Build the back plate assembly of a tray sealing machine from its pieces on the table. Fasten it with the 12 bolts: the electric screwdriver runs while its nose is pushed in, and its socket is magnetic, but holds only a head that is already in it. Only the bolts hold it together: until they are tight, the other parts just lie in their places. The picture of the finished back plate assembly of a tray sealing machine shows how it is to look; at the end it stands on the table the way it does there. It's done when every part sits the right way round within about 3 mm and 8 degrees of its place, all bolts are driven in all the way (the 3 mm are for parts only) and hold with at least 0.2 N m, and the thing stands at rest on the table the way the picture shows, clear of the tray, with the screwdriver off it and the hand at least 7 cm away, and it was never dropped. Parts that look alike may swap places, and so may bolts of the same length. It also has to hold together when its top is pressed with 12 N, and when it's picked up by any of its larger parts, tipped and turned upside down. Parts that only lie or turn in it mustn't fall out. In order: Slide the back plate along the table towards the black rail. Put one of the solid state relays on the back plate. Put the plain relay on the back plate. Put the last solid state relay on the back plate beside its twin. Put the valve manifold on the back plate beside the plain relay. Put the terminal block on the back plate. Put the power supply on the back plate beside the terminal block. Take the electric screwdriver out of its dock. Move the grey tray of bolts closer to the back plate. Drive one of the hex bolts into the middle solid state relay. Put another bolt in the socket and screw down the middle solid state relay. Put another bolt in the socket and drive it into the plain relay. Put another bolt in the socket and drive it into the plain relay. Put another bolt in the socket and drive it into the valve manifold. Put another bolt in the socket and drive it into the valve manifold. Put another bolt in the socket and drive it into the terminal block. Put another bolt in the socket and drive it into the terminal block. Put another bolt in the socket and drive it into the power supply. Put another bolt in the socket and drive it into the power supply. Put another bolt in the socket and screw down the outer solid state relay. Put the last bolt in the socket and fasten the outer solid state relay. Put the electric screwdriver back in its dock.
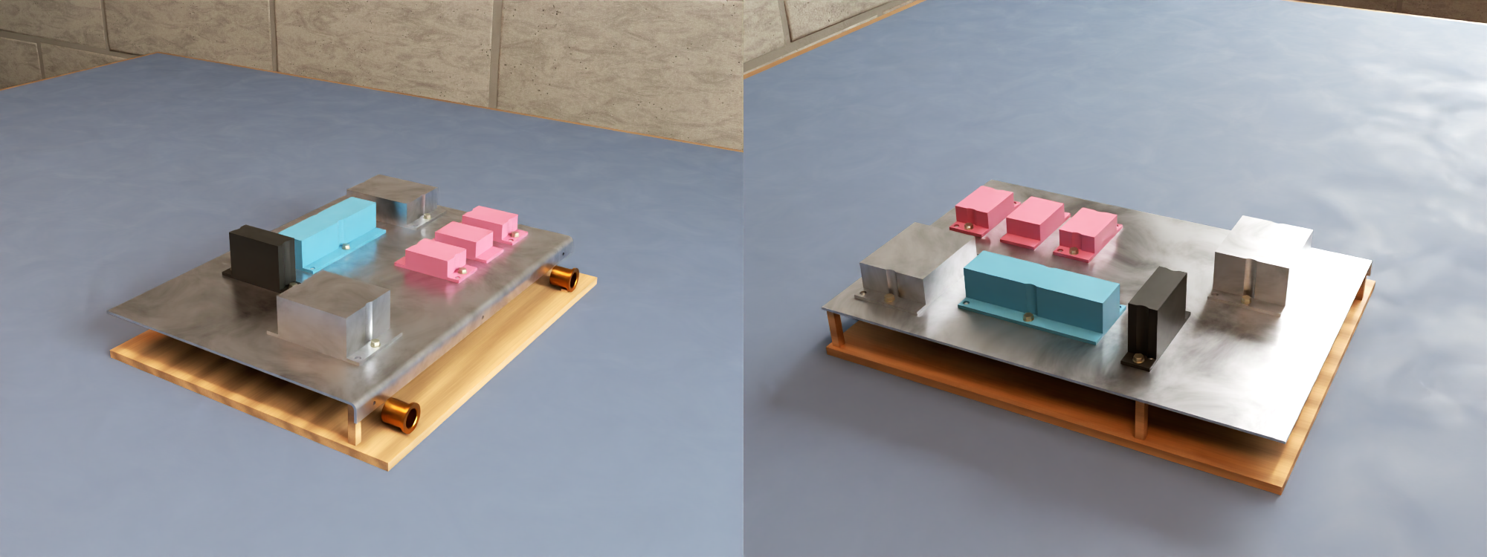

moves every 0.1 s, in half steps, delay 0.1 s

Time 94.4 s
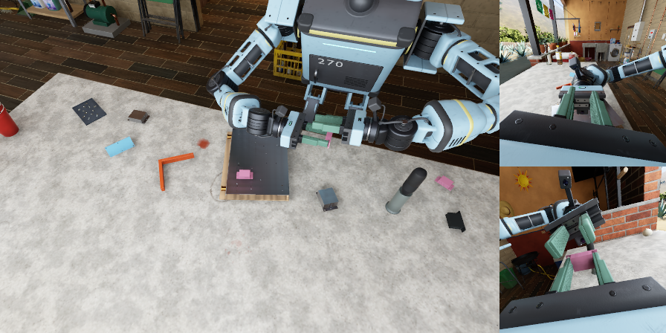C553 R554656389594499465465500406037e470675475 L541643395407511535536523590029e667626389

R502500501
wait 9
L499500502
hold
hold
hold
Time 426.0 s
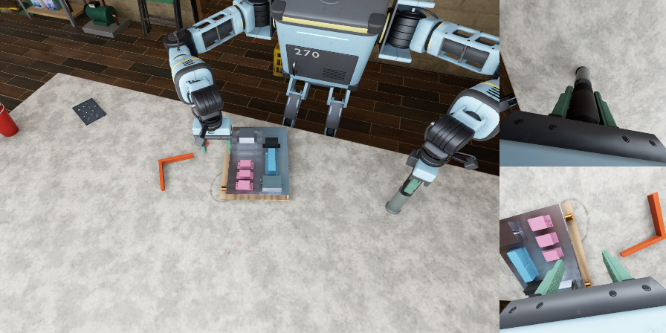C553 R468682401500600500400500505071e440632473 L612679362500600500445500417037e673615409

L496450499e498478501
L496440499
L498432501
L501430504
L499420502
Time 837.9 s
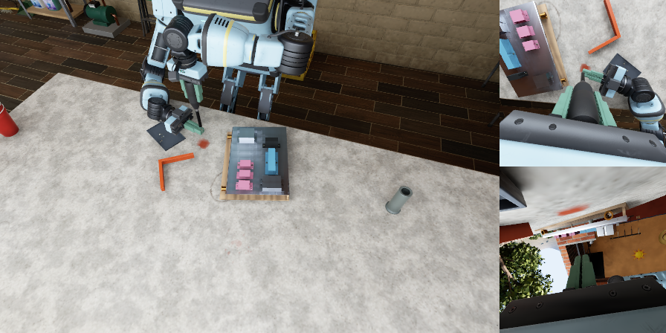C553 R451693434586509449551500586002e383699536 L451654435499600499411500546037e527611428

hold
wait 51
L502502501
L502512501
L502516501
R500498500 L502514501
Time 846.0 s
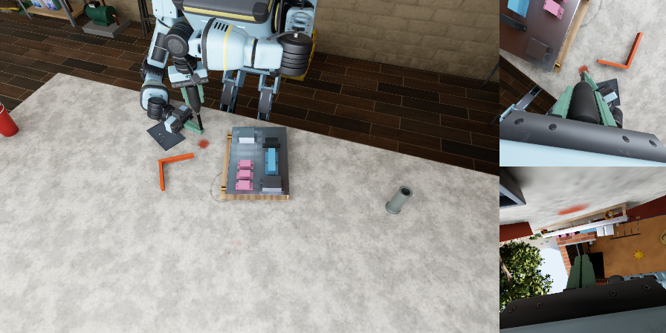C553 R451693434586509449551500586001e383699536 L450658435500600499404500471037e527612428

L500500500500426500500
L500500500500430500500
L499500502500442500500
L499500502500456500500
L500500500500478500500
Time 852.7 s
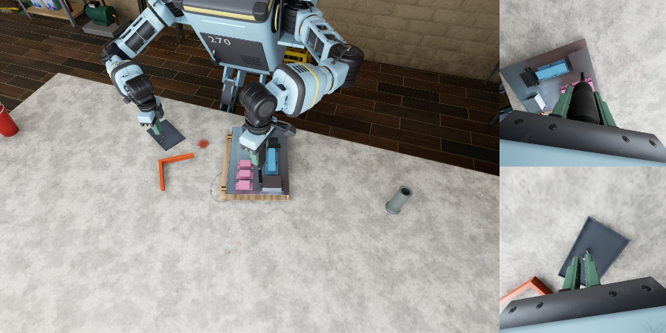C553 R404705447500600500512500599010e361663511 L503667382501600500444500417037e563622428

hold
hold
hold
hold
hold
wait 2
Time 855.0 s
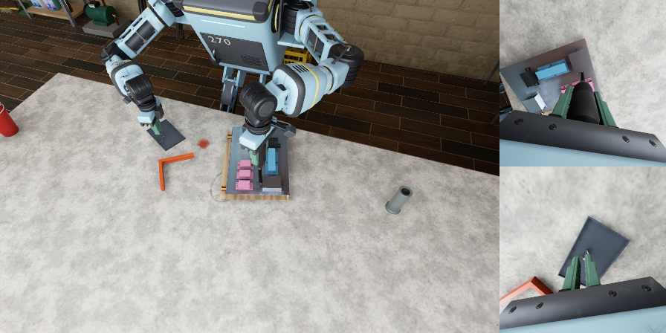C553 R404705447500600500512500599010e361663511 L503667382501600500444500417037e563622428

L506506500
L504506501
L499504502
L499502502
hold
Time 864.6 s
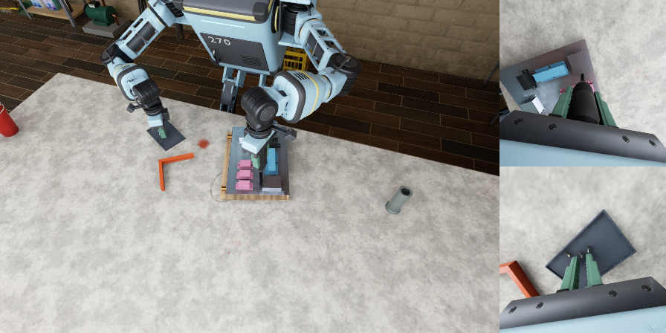C553 R408711448500600500480500598014e362664509 L504671382501600499445500417037e563630428

R500508500
R498504499500500500493 L500510500
hold
hold
hold
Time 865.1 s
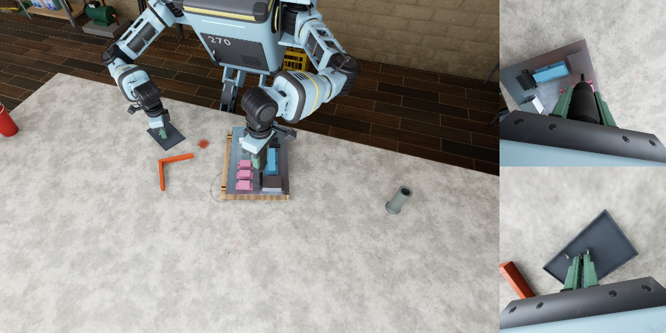C553 R408712448500600500479500598007e362665509 L504671382501600499445500417037e563630428

hold
R501498498
hold
R504498499
R510500501
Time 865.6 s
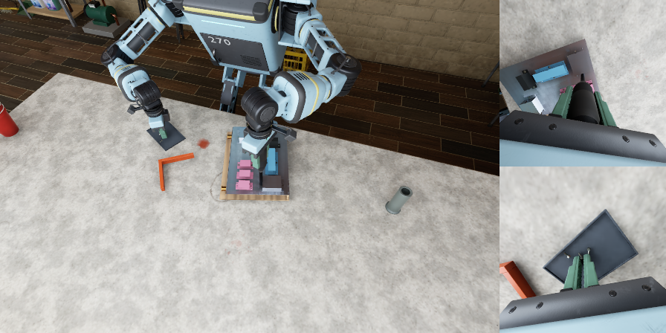C553 R408712448500600500479500598007e362665509 L504671381501600499445500417037e563630428

R515500500 L500510500
R517502498
R517502498
R515502498
R513500497
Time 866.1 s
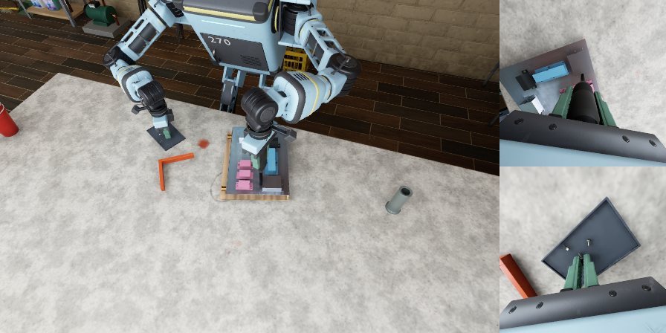C553 R412712448500600500479500598007e364665508 L504672381501600499445500417037e563630428

R509500498500500500507 L500510500
hold
R502500499
hold
hold
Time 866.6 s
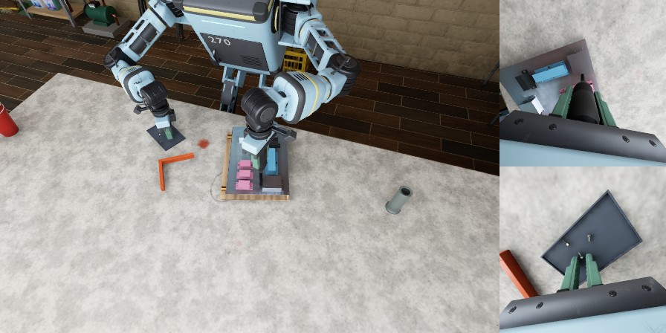C553 R414712447500600500479500598014e365666507 L504672381501600499445500417037e563630428

hold
R499496498
R499490498
R500486500
hold
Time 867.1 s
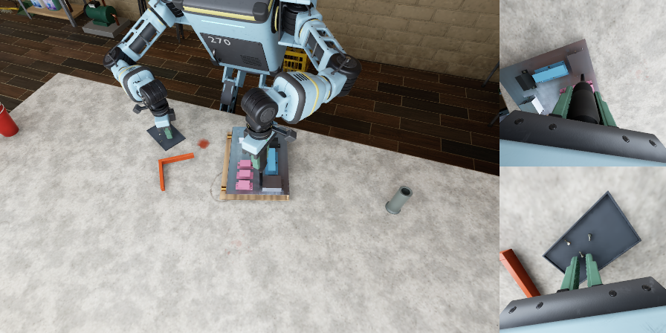C553 R414711447500600500479500598014e365666506 L504672381501600499445500417037e563630428

R500498500
hold
hold
hold
hold
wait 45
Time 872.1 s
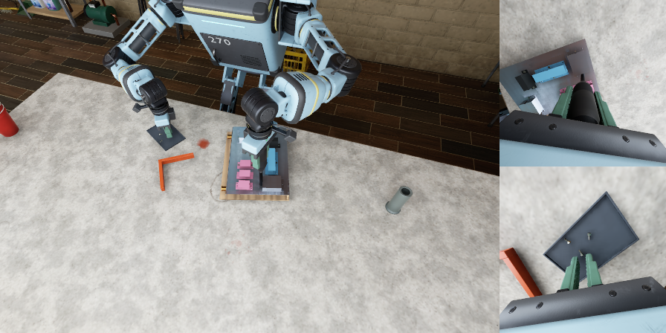C553 R414710447500600500479500598014e365665506 L504672381501600499445500417037e563630428

hold
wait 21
R499500498 L500506500
R499496498500498500500 L500504500
R497492497500492500497 L500496500
R491488496500480500507 L498488501
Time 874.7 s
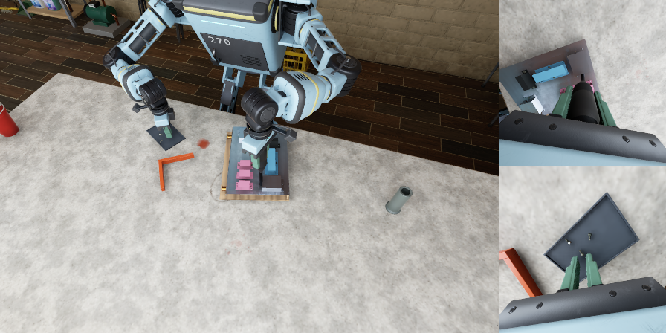C553 R414709447500600500479500598014e365665506 L504672381501600499445500417037e563630428

R485488494499472502500 L495474503
R481488493499466502500e488478499 L491452504
R481492495499466502500 L484442514e490466497
R485496494499472502500 L478442529e496456501
R493498496500482500500 L471448546e499454502
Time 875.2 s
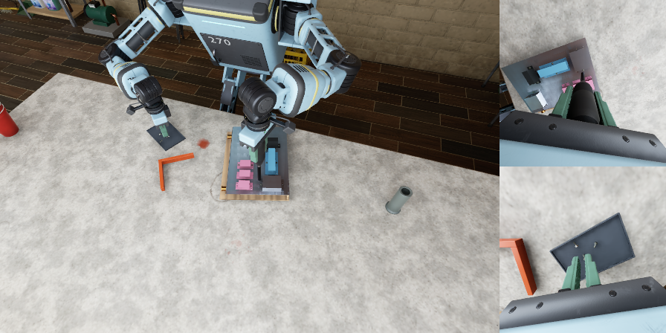C553 R410706445499600499454500589011e362661506 L502663383501600500445500417037e562626427

Re498498499 L467456564e503458505
L463466577
L459460578e497458505
Re502504501 L460474582
L456466581e483468502
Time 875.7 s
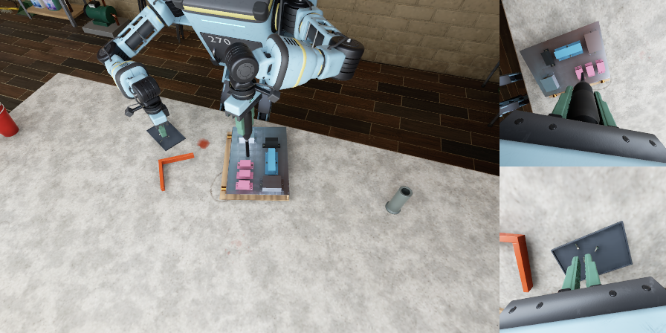C553 R409706445499600499447500585011e362659506 L492652400501600499445500417037e561615428

L461474579
L463464571
L471482561
L481486540e489480503
L490490522
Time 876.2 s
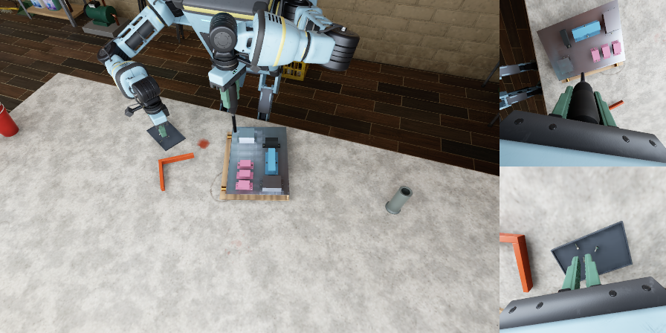C553 R409706445499600499447500585011e362660506 L482645421501600499444500417037e556609428

L497494510
hold
hold
hold
hold
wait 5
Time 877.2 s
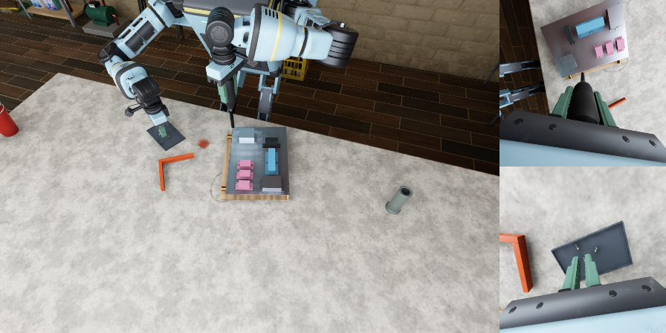C553 R409706445499600499447500585011e362660506 L481644423501600500445500417037e555607429

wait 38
R502504501500498500500
R502510501
R501514502500496500500
R499516502500494500500
R499518502
R500516500500498500500
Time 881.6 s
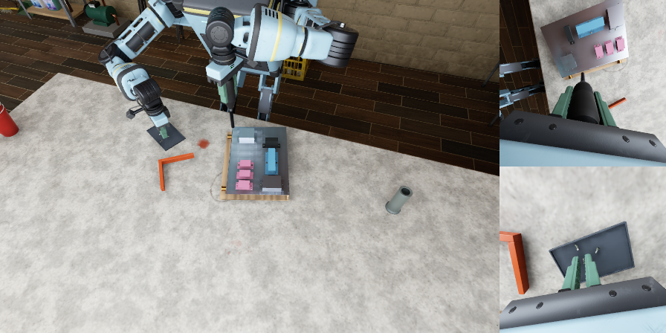C553 R409709445499600499444500583011e362661506 L481644423501600500445500417037e555607429

R500512500
R500508500
R500506500
R500504500
R500504500
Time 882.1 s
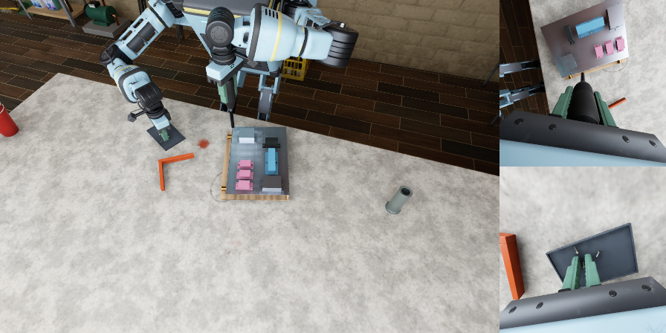C553 R409712445499600499444500583011e363663507 L481644423501600500445500417037e555607429

R500502500500500500497
hold
hold
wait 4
R501502502
R503502503
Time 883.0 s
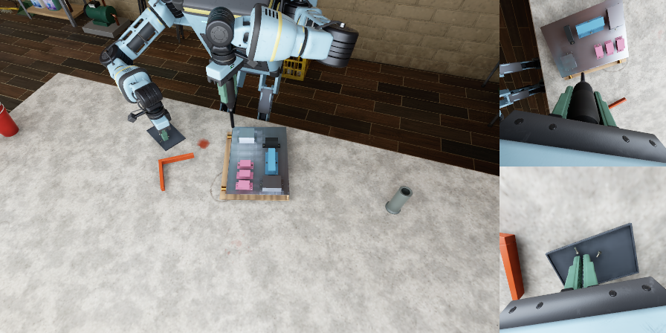C553 R409712445499600499444500583005e363663507 L481644424501600500445500417037e555607429

R505502503
hold
R505502503
R505502503
R505502503
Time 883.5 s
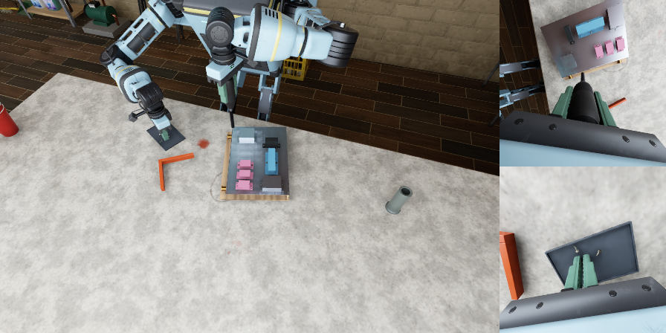C553 R410712445499600499444500583005e363663507 L481644423501600500445500417037e555607429

R501502502
hold
R499504502500500500495
hold
hold
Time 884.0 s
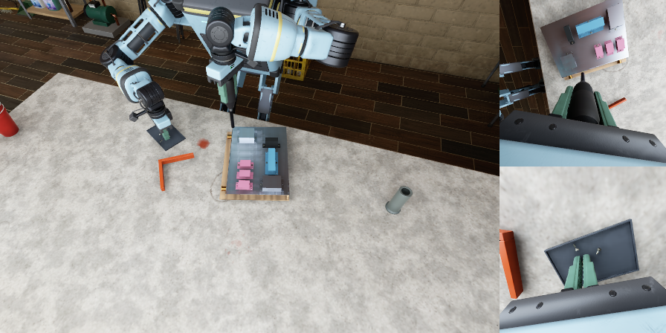C553 R410712446499600499444500583005e363663507 L481644423501600500445500417037e555607429

hold
hold
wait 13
R502502501 L498498499
R502498501 L496498501
R502494499499500498500 L491500504
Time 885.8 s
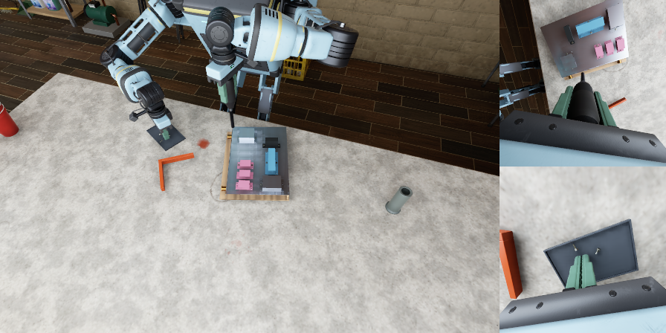C553 R410712446499600499444500583002e363663507 L481644423501600500445500417037e555607429

R509486498496506493500 L483500508
R516482496493512486500 L478502511
R525480492490520475500e490502520 L474502512
R534480490486528465500 L470502511
R540482490485532457500 L466502512
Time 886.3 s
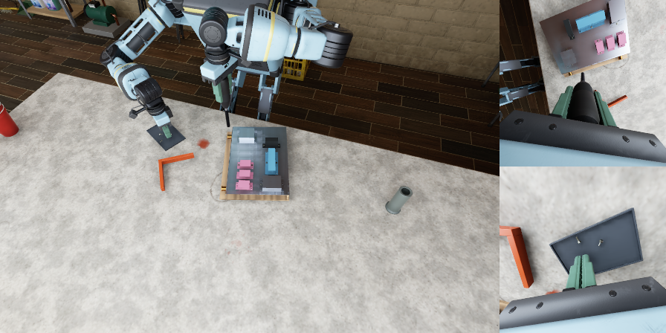C553 R414709445510599494452510587002e362664509 L476645426501600500445500417037e551607428

R544484489486534453500 L468502512
R545482487486534451500 L468500510
R547482486489534447500 L468500510
R545482487492532446500 L468502512
R545482487494528445500 L468502512
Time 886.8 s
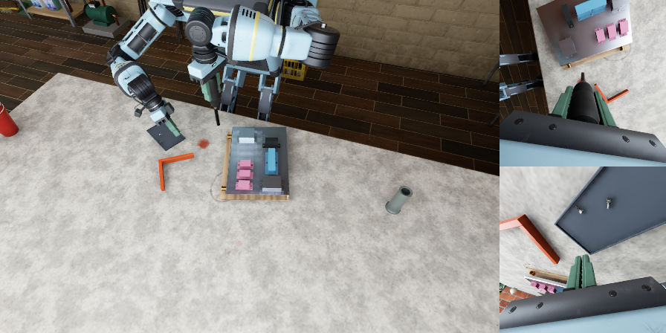C553 R426704442546584473492534594002e360672521 L467646429501600500445500417037e542606428

R547480488496526443500e513536539 L468504512e472492503
R547478488501524442500 L469504515
R542478488503522441500 L469502515
R540478490503518441500 L468502512
R540478490503514441500 L468502512
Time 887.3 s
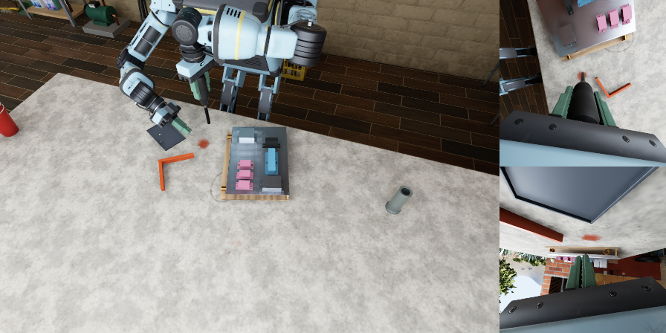C553 R438698438575550457533527590002e365683531 L458647432501600500445500417037e534605428

R539480492505512443500 L470504513
R536484491504510453500 L475510510
R529488491503506464500 L481514507
R525492492502504478500 L491516504
R519498493501502488500 L498518501
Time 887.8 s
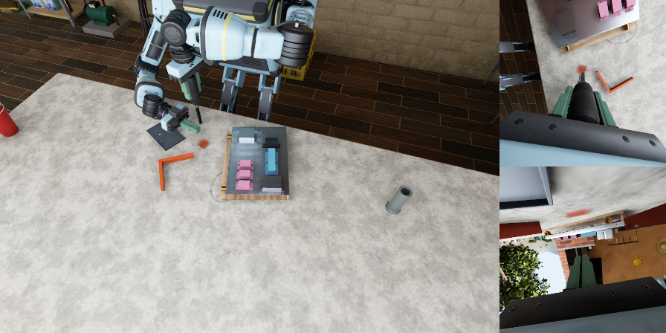C553 R448693436586513450550503586002e377695536 L450650435501600500444500417037e526606429

R514500495 L500516500
R507502498 L500510500
hold
L500500500
hold
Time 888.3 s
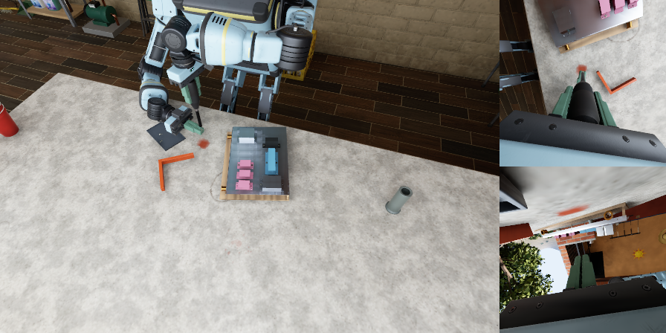C553 R451693434586509449551500586002e381697535 L450654435501600500445500417037e526608428

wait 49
L500500500
L499508502
L499514502
L500514500
L500510500
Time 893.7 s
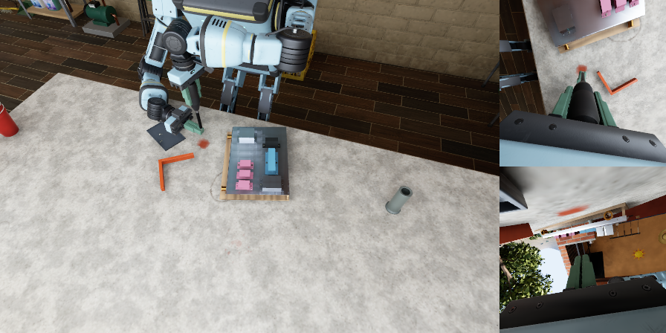C553 R451693434586509449551500586002e380697535 L450656435501600500445500417037e526609428

L498504501
L498500501
L499500504
L503500503
L506500502
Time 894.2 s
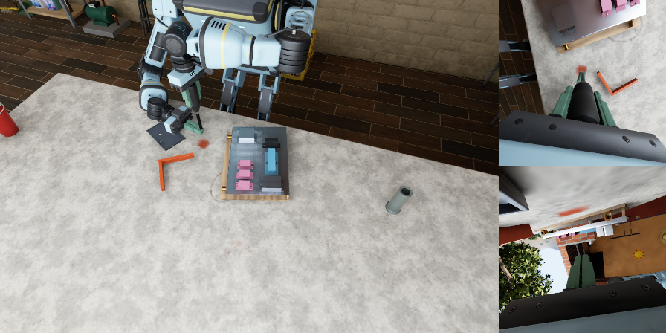C553 R451693435586509449551500586002e380697536 L450657435501600499444500417037e526610428

L505500497
L501500496
L497500495
L494500498
L496500501
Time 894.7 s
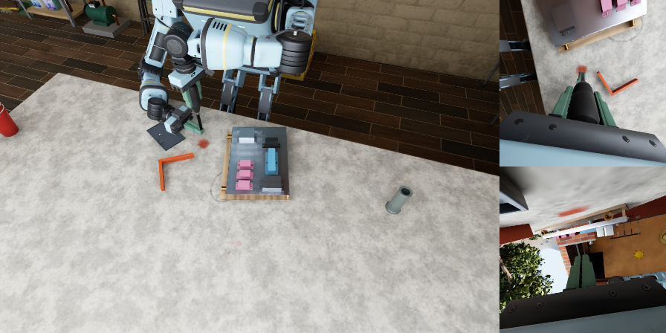C553 R451693434586509449551500586002e380697535 L450658435501600500445501417037e526610428

L498500506
L502500507
L503498503
L504500499
L501500498
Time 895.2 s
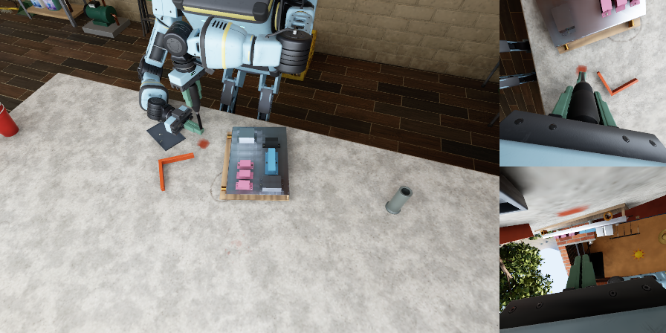C553 R451693435586509449551500586002e380697535 L450657435500600499444499417037e526610428

R500498500 L501500498500502500500
L500500500500512500500
L500500500500528500500
L500500500500550500500
R500498500 L500500500500568500500
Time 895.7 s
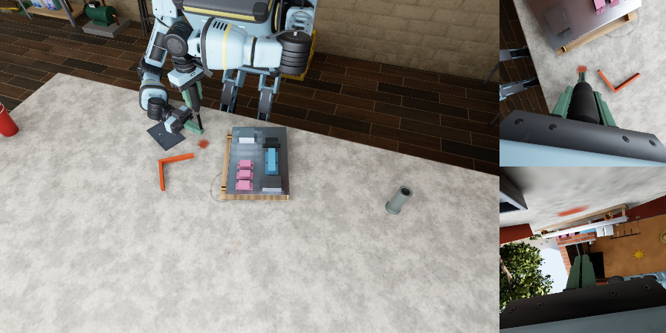C553 R451693434586509449551500586002e380697535 L450657435500600499432500427037e526611428

L500500500500574500500
L502498501500574500500
L502498501500576500500
L502498501500576500500
L502500501500574500500
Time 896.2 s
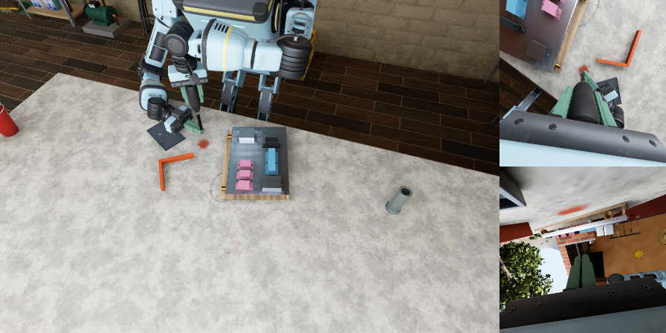C553 R451693434586509449551500586001e380697535 L450657435500600499401500489037e526613427

L500500500500572500500
L500500500500562500500
L500500500500550500500
L500500500500530500500
hold
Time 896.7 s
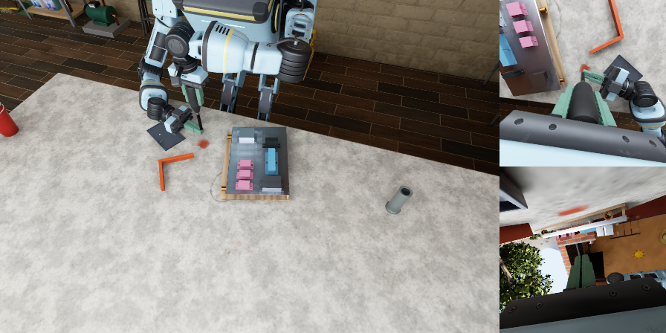C553 R451693434586509449551500586002e380697535 L451658435500600499410500544037e526616427

hold
hold
Le490548497
hold
L500500500
hold
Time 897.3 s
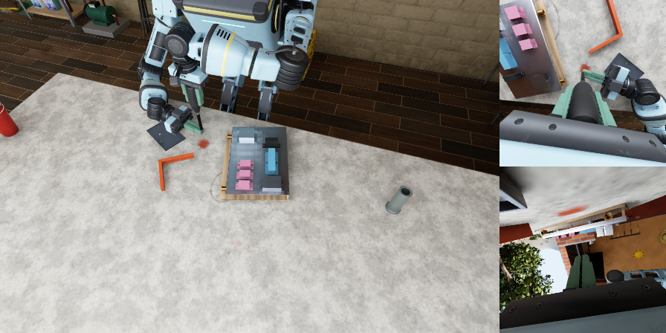C553 R451693434586509449551500586002e380697535 L451658435500600499411500546037e525622427

hold
hold
hold
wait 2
R500500500500500500515
R500500500500500500509
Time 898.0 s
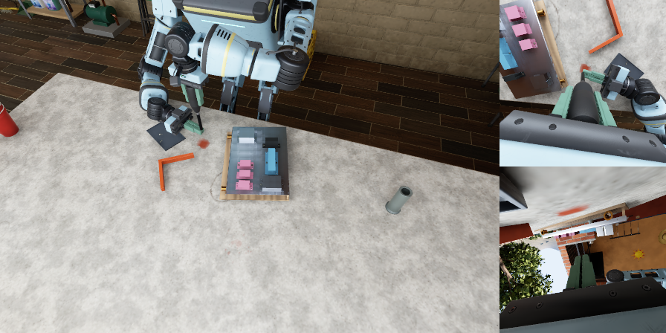C553 R451693434586509449551500586002e380697535 L451658435500600499411500546037e525622427

Le504488499
Re498502499
Le504482501
Le504480501
R499502502e501500502 Le504484501
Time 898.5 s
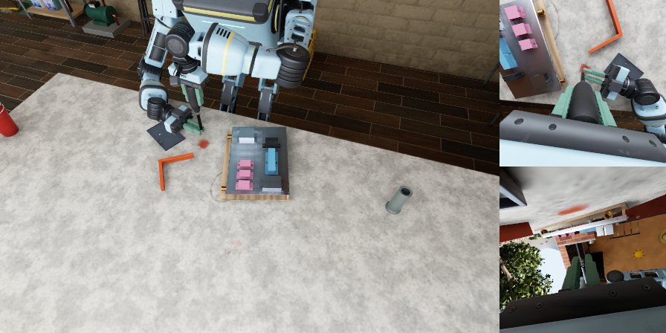C553 R451693434586509449551500586011e380697535 L451658435500600499411500546037e526619427

R493498504 L502492501e503480503
R486498507e493492511 L502484499e505474503
R478504513494498507500 L510486494
R469502517488496515500 L521480485
R465498516478494529500 L534476474
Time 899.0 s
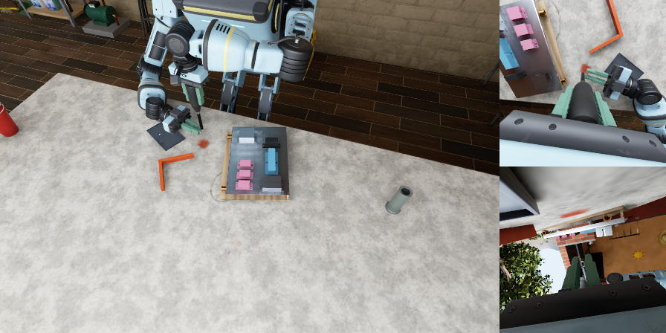C553 R448694436586510450550502586011e378696537 L452657435500600500411500546037e527615427

R469508515468490541500 L550490466
R472510511459484551500 L564496455
R475514508453480560500 L573500445
R476514506450476563500 L575502443e574504501
R476512506452472564500 L575502443
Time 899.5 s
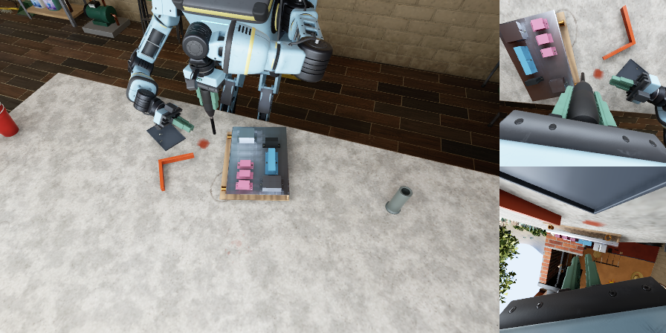C553 R439695440583529453530548583011e370690538 L466654424500600500411500546037e542615426

R475510508455466560500 L575502445
R475512510457462561500 L576504446
R473512509457458559500 L575502445
R471512509460454558500 L575502443
R469512508462452556500 L575502443
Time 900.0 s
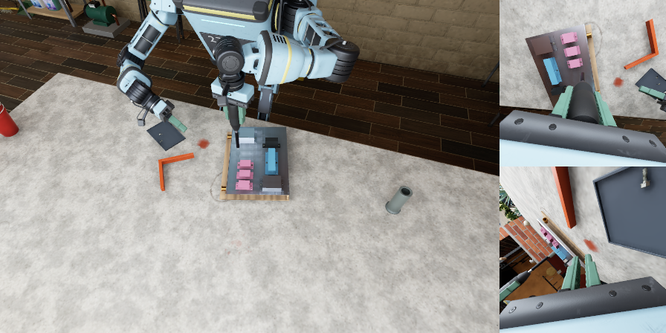C553 R433698442572556460467579551011e363681533 L487655408500600500411500546037e560618428

R471510509465448555500 L575502445
R473510509467444553500 L573502445e543500516
R471510509472440552500 L575504443
R469512508474438551500 L574506447
R471512509477434548500 L571508451
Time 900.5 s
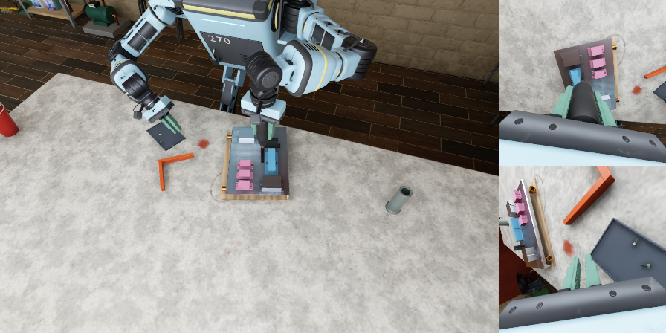C553 R424701444554578470417556495011e358672527 L508656393500600499411500546037e573619431

R470508511482432545500 L561512456
R472508511484430543500 L547520463
R470508511487428542500 L529528475
R468508510492426539500 L514532487
R468508510497424536500 L503528495
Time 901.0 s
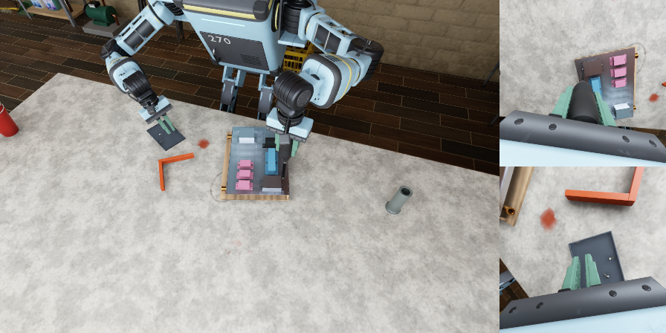C553 R416704447532593484426514434011e357665520 L523662382500600500411500546037e578622434

R468506510499422535500 L498520499
R471504509502428532500 L496510501
R475504508504438526500
R482504506505452520500
R487502503505466514500e498486483
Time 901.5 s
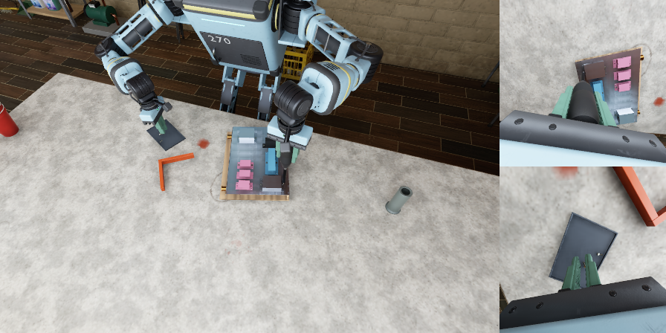C553 R408706449508600497484498401011e358659512 L523667381500600499411500546037e578624434

R493500502502482507500 Le502496501
hold
hold
R500502500500500500500
hold
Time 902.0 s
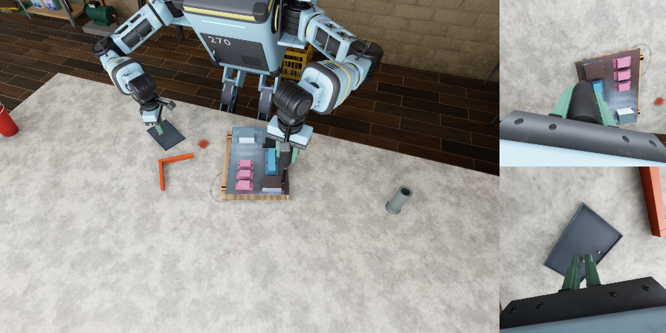C553 R406706450502600500501500400011e357657510 L523667381500600499411500546037e578624434

hold
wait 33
L500500500
L496504499
L494508498
L496508499
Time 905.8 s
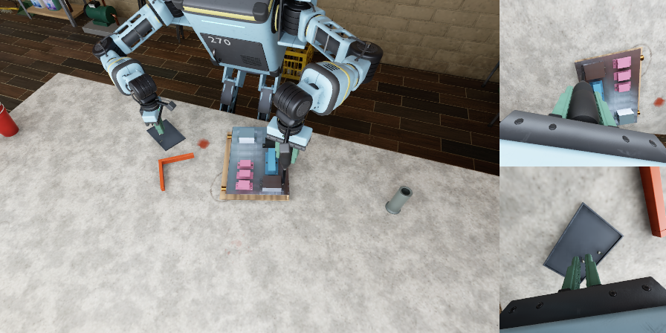C553 R406706450502600500501500400011e357657510 L522668381500600499411500546037e578624434

L498504499
L498502499
L501502498
hold
L504500501
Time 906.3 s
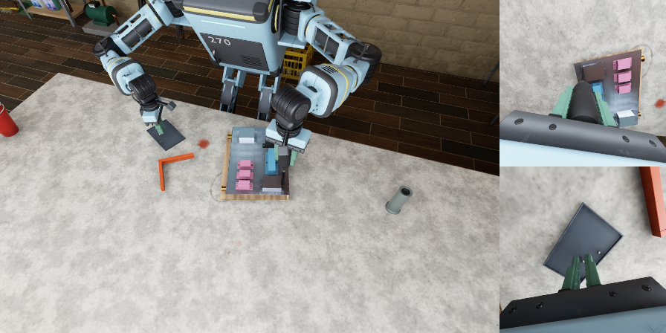C553 R406707450502600500501500400011e357657510 L522670380500600500411500546037e578625433

L503500505498502499500
L500500506
L497502503
L496502501
L494502498
